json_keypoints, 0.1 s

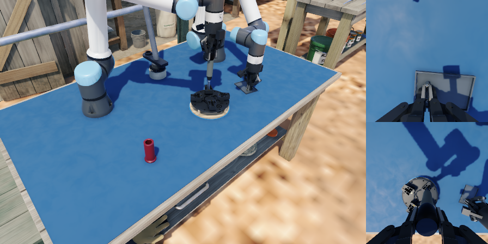R 368 46 259, 1 -1 -100, 0 100 -1, 35. L 457 275 28, 0 0 -100, -98 19 0, 3. Camera 1108 -781 788, -57 50 -65, 66 75 0
{"right": {"points": [366.4, 47.1, 378.5, 367.8, 18.8, 258.8, 367.8, 73.4, 258.3]}, "left": {"points": [456.4, 275.2, 148.1, 445.1, 277.2, 28.1, 467.9, 272.7, 28.2]}}

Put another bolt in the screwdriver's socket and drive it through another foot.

{"right": {"points": [365.7, 46.8, 373.1, 367.4, 22.9, 253.4, 367.5, 68.3, 252.9]}, "left": {"points": [456.1, 275.5, 147.2, 444.9, 277.4, 27.2, 467.3, 272.9, 27.2]}}
